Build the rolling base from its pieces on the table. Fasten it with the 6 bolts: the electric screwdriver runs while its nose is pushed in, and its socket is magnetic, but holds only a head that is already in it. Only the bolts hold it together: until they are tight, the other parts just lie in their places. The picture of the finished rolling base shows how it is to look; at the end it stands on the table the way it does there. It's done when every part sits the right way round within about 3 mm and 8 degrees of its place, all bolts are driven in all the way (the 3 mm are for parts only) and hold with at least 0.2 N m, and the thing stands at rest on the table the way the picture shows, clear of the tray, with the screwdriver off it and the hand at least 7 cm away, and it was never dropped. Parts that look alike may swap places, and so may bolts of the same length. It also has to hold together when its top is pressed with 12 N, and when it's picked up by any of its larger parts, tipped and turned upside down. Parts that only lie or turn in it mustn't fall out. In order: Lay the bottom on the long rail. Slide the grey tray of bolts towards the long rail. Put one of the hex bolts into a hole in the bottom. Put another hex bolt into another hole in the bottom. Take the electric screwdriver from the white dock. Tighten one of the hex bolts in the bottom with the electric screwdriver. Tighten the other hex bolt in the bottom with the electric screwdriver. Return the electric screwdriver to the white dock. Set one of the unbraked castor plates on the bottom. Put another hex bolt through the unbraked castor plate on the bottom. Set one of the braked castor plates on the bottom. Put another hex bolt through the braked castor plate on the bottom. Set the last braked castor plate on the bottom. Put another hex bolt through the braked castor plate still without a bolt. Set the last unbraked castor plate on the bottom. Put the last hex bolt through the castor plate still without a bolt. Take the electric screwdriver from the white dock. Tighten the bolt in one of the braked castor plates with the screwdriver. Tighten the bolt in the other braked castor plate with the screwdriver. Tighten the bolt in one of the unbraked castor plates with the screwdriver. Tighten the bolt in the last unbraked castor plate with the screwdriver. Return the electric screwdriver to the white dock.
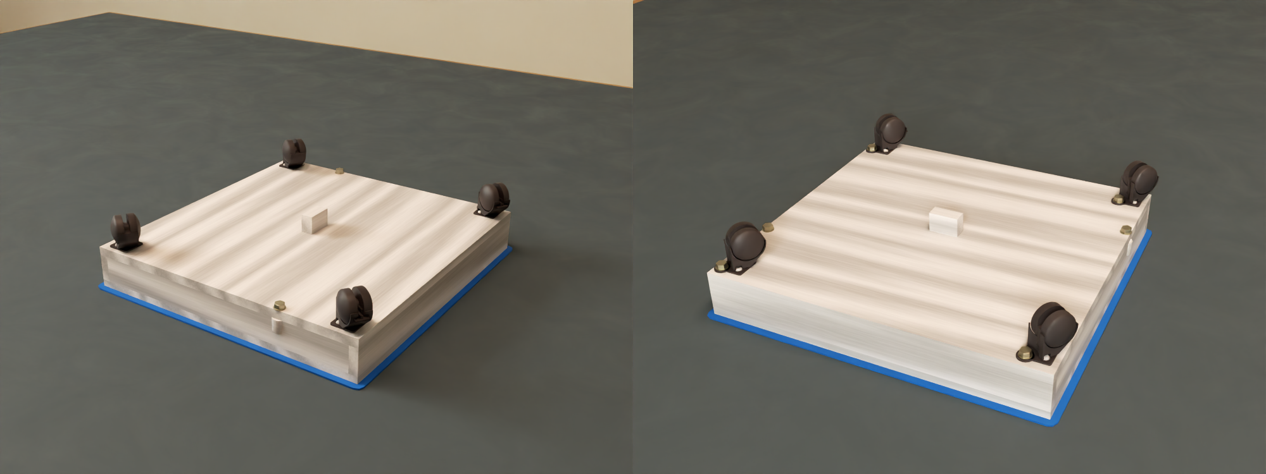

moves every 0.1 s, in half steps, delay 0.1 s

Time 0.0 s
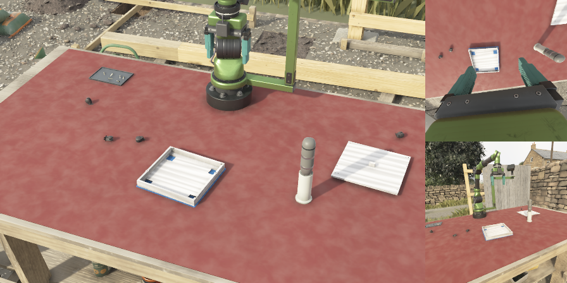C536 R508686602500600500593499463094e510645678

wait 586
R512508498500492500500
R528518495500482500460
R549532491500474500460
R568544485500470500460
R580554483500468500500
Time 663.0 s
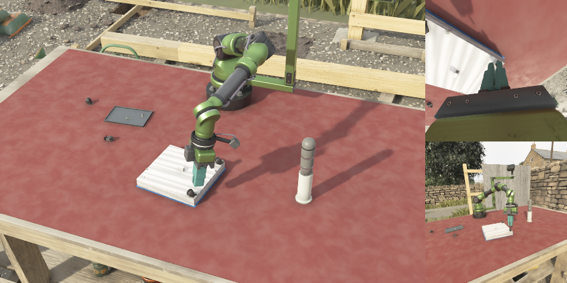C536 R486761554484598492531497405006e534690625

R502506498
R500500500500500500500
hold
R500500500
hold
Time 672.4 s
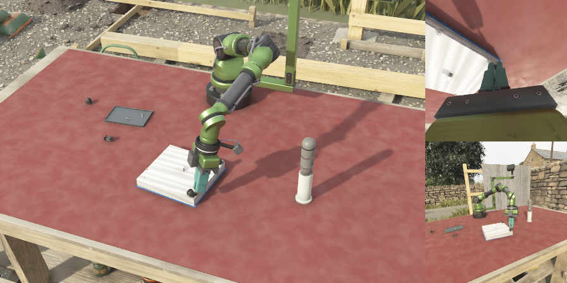C536 R486765554481598489535497406006e536692625

R498508500
R498506500
R500504500
R500504500
R500504500
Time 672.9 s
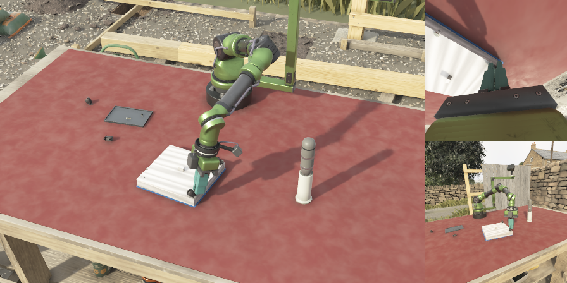C536 R486766554481598489535497406006e536693624

hold
R500502502
hold
R500500500
hold
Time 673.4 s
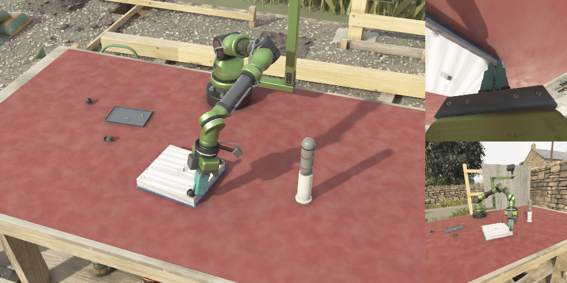C536 R486767554481598489535497406006e536693624

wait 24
R502504500
hold
R500504500
hold
R500500500500500500514
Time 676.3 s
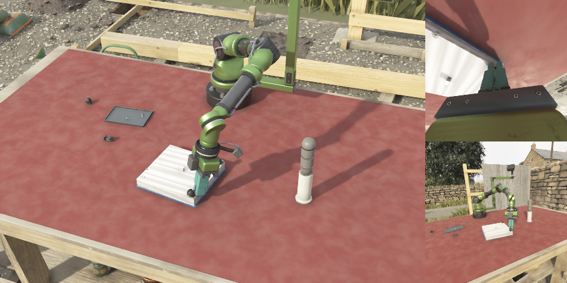C536 R486768554481598489535497406006e536693624

hold
hold
R500500500
hold
hold
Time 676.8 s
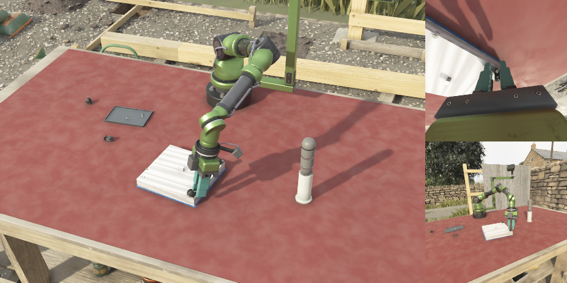C536 R486768554481598489535497406020e536693624

hold
hold
hold
hold
hold
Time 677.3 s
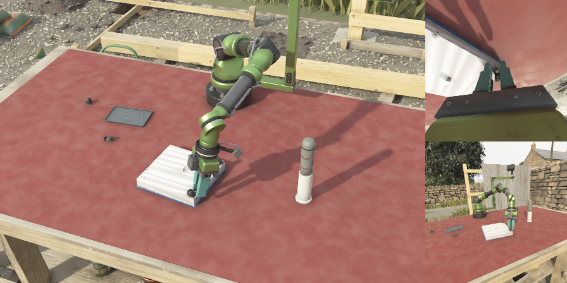C536 R486768554481598489535497406020e536693624

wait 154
R502494502
R505486505500500500513
R499470518502502498500
R487454537502506498500
R468454557501510496500
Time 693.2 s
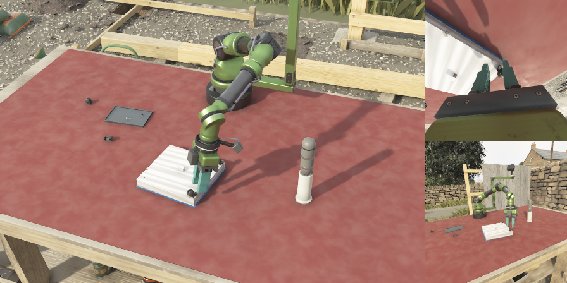C536 R485761558482598490533497406033e537688627

R448466571503510495500
R435478577503510495500e485462519
R432486580503510495500
R430490581503510495500
R429492579503510495500
